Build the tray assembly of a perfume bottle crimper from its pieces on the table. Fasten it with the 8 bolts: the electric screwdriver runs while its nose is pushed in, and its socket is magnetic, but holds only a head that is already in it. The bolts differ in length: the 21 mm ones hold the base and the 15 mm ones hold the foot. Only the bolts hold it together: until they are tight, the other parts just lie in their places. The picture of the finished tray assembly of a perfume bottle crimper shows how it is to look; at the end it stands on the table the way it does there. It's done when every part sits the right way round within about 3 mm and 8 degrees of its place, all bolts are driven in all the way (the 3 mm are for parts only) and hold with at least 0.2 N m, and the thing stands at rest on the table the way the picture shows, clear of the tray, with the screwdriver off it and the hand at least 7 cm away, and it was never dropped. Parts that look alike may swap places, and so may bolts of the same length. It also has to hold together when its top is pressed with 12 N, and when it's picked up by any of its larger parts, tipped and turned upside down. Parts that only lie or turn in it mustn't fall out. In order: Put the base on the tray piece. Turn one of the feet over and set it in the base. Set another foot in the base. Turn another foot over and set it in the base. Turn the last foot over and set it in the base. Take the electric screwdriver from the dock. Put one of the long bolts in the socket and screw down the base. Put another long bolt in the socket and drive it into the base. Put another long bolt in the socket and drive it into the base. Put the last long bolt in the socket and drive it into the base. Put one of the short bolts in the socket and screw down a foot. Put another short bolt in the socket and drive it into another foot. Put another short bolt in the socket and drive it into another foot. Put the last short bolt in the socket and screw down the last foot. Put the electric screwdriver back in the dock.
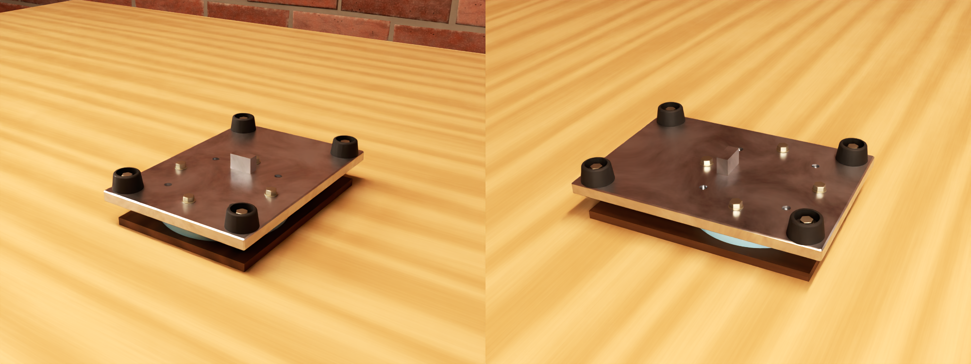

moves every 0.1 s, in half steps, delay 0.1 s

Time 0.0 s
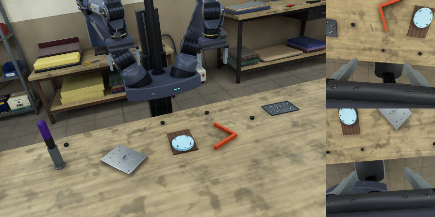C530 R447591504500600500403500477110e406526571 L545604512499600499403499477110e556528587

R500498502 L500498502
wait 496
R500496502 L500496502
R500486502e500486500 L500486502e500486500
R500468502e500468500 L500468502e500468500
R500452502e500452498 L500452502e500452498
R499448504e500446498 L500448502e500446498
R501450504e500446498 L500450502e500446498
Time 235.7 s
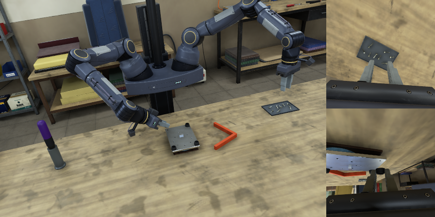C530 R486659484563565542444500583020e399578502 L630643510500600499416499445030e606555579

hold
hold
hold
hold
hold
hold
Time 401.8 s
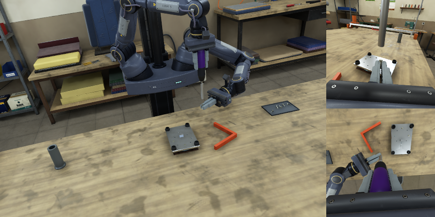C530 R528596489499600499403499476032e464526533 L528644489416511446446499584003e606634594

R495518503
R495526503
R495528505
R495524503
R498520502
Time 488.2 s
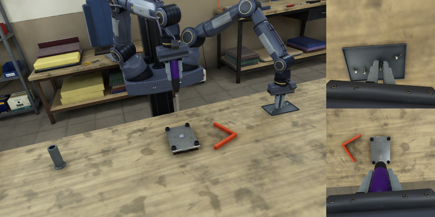C530 R500595468499600499403499476032e453524530 L627671515499600499400499497010e598555561

L498508502
L498506502
L498504502
L498498502
hold
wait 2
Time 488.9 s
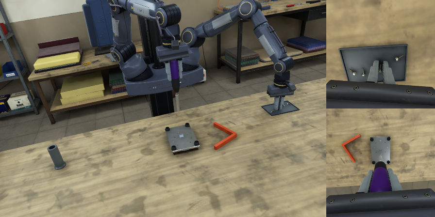C530 R500595468499600499403499476032e453524530 L626673515499600499400499497010e598556560

hold
hold
L498498502500500500491
hold
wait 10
L498492500
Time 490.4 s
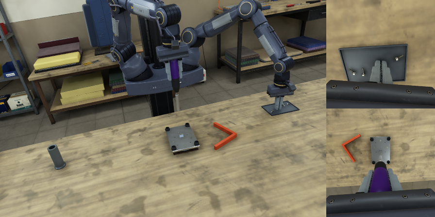C530 R500595468499600499403499476032e453524530 L626673515499600499400499497003e598556560

L496484499
L488472500501496504500
L478468498501492508500
L463470492502486513500
L450474485503480519500
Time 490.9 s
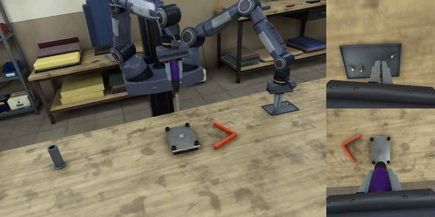C530 R500595468499600499403499476032e453524530 L622667514493600500401493491003e597552561

L442480484506476523500
L439484488508474526500
L435488489508474526500
L431488488510474526500
L431488488510476524500
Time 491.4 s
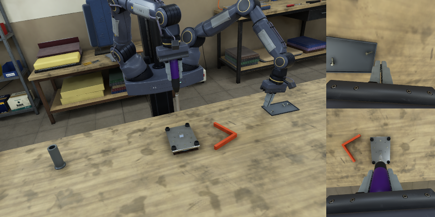C530 R500595468499600499403499476032e453524530 L606663510471596502409473467003e596553559

L431486486512474524500
L433484487514474527500
L431482486514476527500
L433482487516476525500
L431482486516476525500
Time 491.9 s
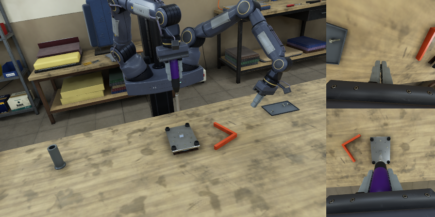C530 R500595468499600499403499476032e453524530 L590659506451587504425461446003e595555557

L429484486518478525500
L429484486518480525500
L434482485520480524500
L434480483522480524500
L434478483522480524500
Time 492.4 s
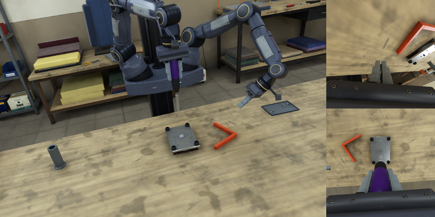C530 R500595468499600499403499476032e453524530 L572655502432573507448458426003e594559553

L432480484522482524500
R505496507 L432482484522482524500
R514496515 L432484484524484524500
R528498525 L434484485525484522500
R541498533 L432482484526486525500
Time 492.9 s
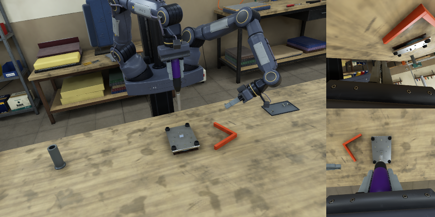C530 R502595470499600499403499476032e453524530 L554650497417554509469467411003e592564548

R554496540 L434480485526488525500
R563496545 L434480485528488523500
R567496550 L436480483528488523500
R566496552 L438482483527490523500
R559496547 L444486486525494521500
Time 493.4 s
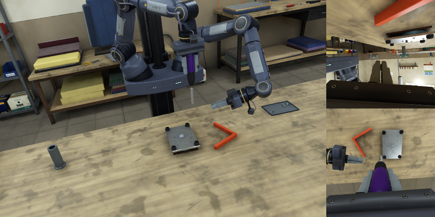C530 R518595481499600499403499476032e461524534 L537645492406533510485487402003e590571542

R548498541 L451488490521496518500
R530498527 L465490494514496513500
R519496519 L476492498511496508500
R507496509 L488496500
hold
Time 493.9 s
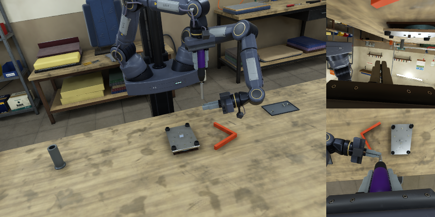C530 R528595489499600499403499476032e467525537 L528643489402519510490501401003e587576538

hold
L498498502
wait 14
R498498502
R497502504
R495508503
R495518503
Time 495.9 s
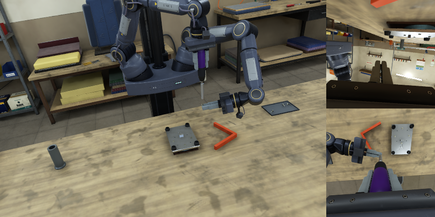C530 R529596489499600499403499476032e467525536 L528643489402519510490501401003e587576538

R495524503
R497526504
R497524506
R497518504
R497514504
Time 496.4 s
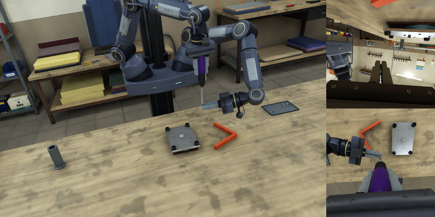C530 R528602489499600499403499476032e468526536 L528643489402519510490501401003e587576538

R496512501 L498494502
R496514501
R496512501
R496510501 L496492501
hold
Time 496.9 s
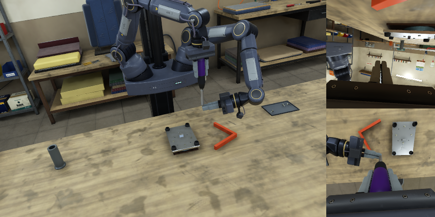C530 R528605489499600499403499476031e468526535 L528644489403520510490501401003e587576538

R497502504
R497498504
R495496503
R495496503 L498496502500500502500
R496496501
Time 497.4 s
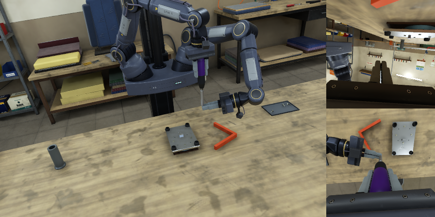C530 R528604490499600499403499476032e468526536 L528643489403520510489501401002e587576538

R498498502
hold
hold
hold
hold
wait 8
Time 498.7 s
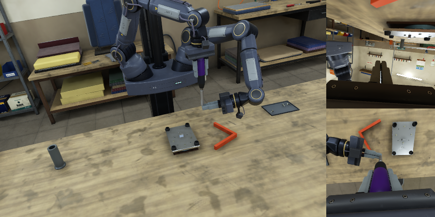C530 R528604490499600499403499476032e468526536 L528643489402519511489500401002e587577538

hold
hold
hold
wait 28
L498498502500500500516
hold
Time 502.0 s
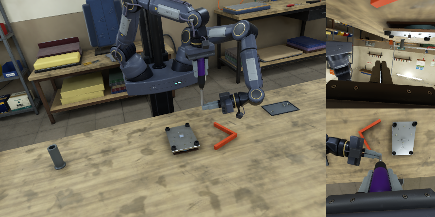C530 R528604490499600499403499476032e468526536 L528643489402519510489500401002e587577538

hold
hold
hold
hold
hold
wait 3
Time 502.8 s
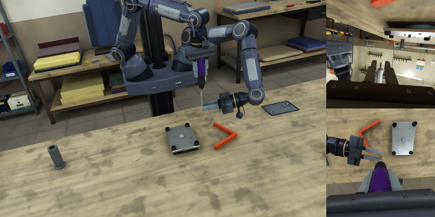C530 R528604490499600499403499476032e468526536 L528643489402519511489500401018e587577538

hold
R496496501
R491494503
R486492502
R475492494 L496500499
R462494483 L494502497500500498500
R453500466 L484506487499500494500
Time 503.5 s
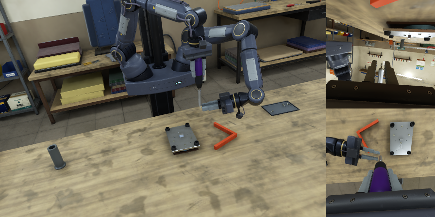C530 R524604488499600499403499476032e466525536 L528643489402519511489500401018e587577538

R446508448 L472512475498500489500
R442512433 L456518460498500486500
R438514424 L444522446497500481500
R436514424 L436524438497500479500
R438516422 L432526434498500477500
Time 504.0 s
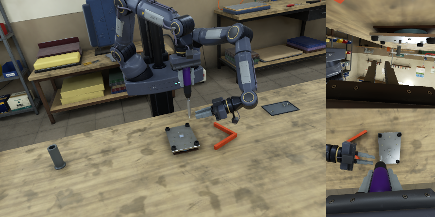C530 R508608470499600499403499476032e458528527 L516649477406533511489500401018e576578529

R442516425 L434526436498498477491
R444516425 L434526438495498479500
R447518432 L440528447497500481500
R455526446 L448532461498500486500
R467532458 L460532475498498489500
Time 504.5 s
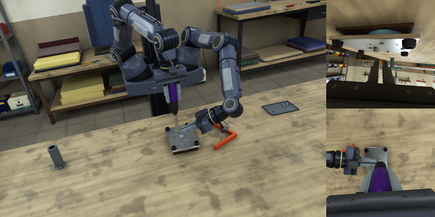C530 R495613452500600499403499476032e456535519 L501656463413548510489501401008e561583522

R480532474 L473530489
R490526488 L488524500
R496520497 L495518503
R500510502 L499510504
L499506504
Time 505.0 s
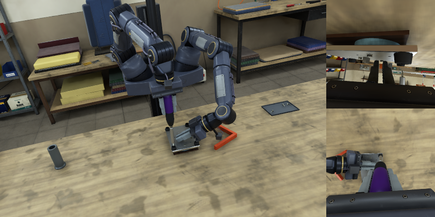C530 R491621447500600499403499476032e455540514 L496663460414551509490500401008e555589519

R499498504
hold
hold
hold
R500496502
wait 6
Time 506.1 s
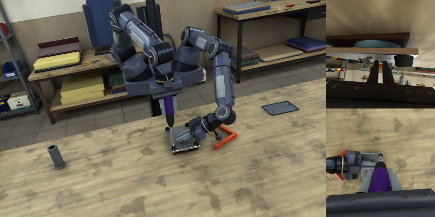C530 R491621447500600499403499476032e455540514 L496663460414551509490500401008e555590519

hold
hold
hold
hold
hold
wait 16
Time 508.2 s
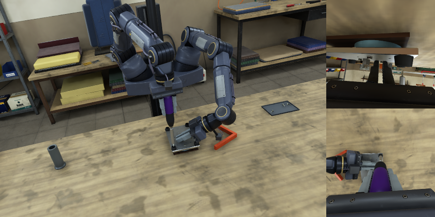C530 R491621447500600499403499476032e455540514 L496663460414551509490500401008e555590519

hold
hold
hold
hold
hold
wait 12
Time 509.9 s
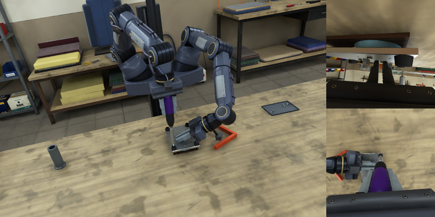C530 R491621447500600499403499476032e455540514 L496663460414551509490500401008e555590519

hold
hold
hold
hold
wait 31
R499500506
